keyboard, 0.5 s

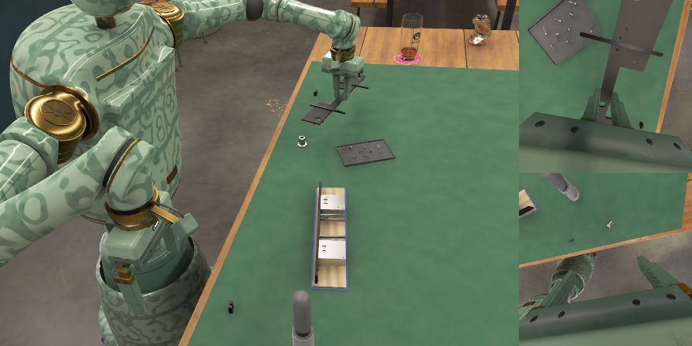R -203 558 481, 0 100 0, -27 0 -96, 110. L 182 735 1279, 0 100 1, -83 -1 56, 20. Base. Camera 856, -5 62 78, 100 9 0

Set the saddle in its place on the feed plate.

L> a6 s30 e10 x19
